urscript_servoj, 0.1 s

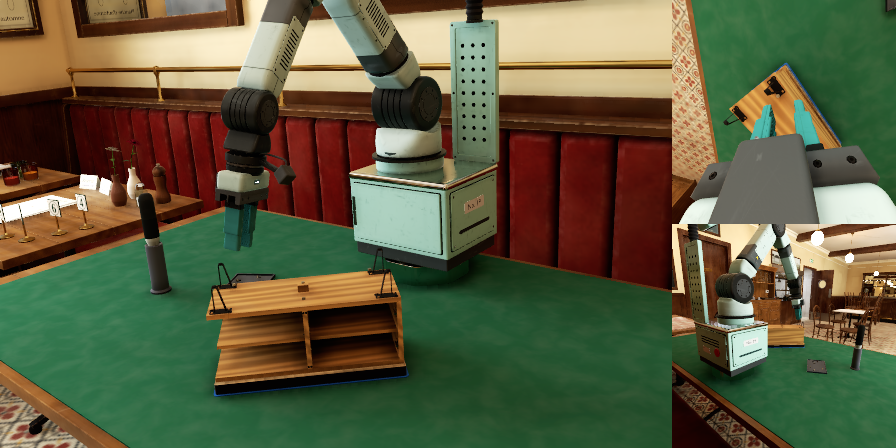R joints 0 32 2 111 -14 27 85, 494 -35 214, 19 -8 -98, -93 -33 -16, 28. Camera 1178 846 573, -69 -66 -30, -67 74 -8
servoj([-0.0042, 0.5637, 0.0318, 1.9332, -0.2427, 0.4637, 1.4867])
rq_move(179)

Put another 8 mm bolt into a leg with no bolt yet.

servoj([-0.1046, 0.5088, -0.1544, 2.1304, -0.2410, 0.1567, 1.6952])
